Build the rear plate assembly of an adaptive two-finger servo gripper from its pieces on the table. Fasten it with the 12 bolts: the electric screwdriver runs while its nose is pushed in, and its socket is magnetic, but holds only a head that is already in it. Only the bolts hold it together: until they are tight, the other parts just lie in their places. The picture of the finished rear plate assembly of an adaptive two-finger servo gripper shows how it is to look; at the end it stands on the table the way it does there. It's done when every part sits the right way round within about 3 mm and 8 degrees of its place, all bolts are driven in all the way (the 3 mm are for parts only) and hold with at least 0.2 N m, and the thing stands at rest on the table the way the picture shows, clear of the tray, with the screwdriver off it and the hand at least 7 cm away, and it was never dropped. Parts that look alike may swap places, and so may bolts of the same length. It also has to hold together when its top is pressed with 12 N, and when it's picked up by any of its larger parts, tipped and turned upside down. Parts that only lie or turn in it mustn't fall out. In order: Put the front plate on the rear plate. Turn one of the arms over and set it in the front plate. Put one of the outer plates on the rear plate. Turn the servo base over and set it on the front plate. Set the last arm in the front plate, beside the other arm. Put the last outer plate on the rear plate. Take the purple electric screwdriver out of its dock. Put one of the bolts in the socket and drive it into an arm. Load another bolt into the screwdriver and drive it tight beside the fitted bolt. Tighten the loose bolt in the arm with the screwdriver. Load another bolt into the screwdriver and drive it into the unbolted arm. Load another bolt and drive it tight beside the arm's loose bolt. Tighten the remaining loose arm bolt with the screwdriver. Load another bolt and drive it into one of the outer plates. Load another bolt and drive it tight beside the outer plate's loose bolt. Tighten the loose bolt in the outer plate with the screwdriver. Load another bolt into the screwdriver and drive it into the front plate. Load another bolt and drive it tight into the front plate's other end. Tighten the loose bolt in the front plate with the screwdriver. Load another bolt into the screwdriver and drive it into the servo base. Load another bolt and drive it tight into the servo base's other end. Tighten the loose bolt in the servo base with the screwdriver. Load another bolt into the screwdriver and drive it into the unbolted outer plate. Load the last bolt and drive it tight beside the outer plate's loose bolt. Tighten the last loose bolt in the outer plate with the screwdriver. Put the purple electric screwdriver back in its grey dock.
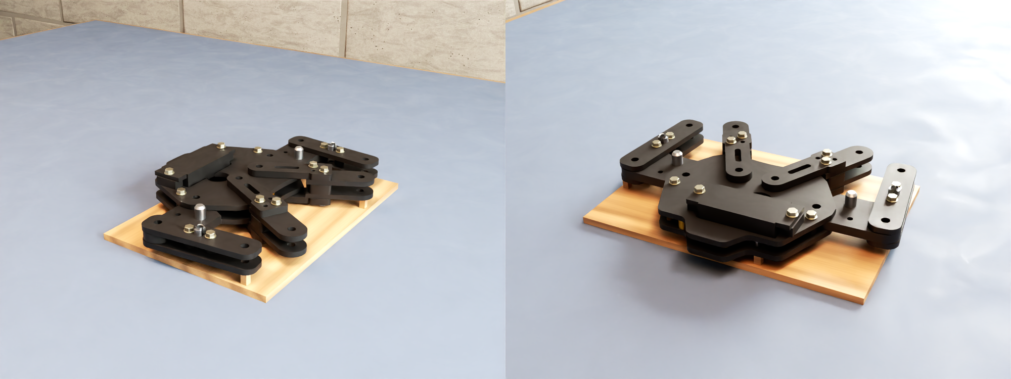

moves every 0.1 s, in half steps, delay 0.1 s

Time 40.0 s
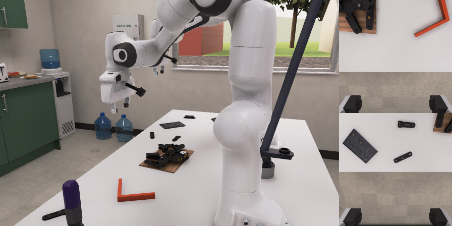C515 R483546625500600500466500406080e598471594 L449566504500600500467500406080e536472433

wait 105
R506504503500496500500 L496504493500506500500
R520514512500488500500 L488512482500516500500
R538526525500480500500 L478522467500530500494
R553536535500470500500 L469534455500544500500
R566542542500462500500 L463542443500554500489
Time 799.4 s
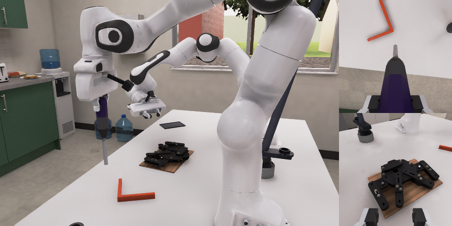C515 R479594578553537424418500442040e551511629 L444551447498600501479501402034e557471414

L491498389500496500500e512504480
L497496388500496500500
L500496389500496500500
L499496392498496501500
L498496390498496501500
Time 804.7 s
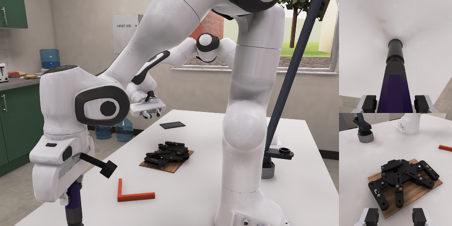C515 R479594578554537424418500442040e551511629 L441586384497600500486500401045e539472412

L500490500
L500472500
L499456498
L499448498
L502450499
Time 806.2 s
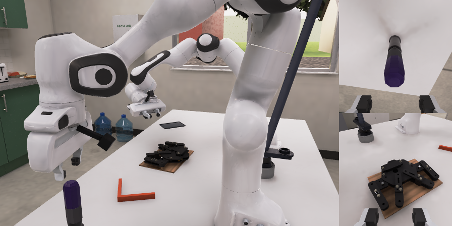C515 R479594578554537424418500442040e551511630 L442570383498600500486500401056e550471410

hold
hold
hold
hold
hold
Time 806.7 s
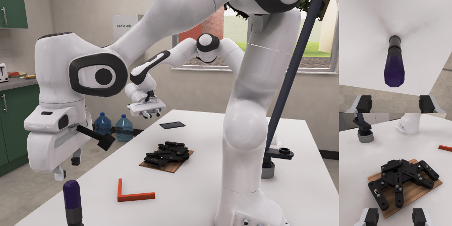C515 R479594578553537424418500442040e551511630 L442570383498600500486500401056e550471410

done
